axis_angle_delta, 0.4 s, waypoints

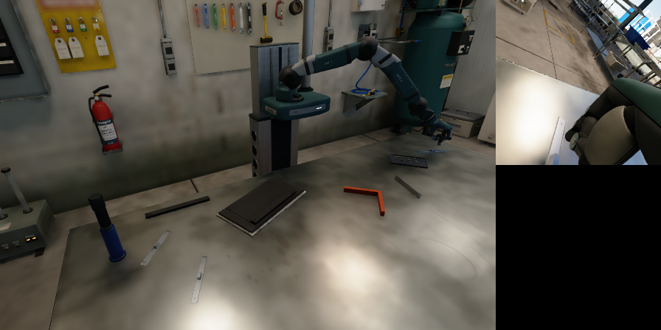R 470 592 45, 8 11 -99, 58 80 14, 0, tips 21 44 80, 17 47 124, 6 44 74. Base. Camera 1192 -713 600, -82 34 -47, 41 91 -5

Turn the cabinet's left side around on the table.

position: 0.2 0.2 -1.7; rotation: 0.63 -0.74 -0.24 0.2; thumb: 0.0 0.0 0.0; index: 0.0 0.1 0.1; middle: 0.0 0.0 -0.1
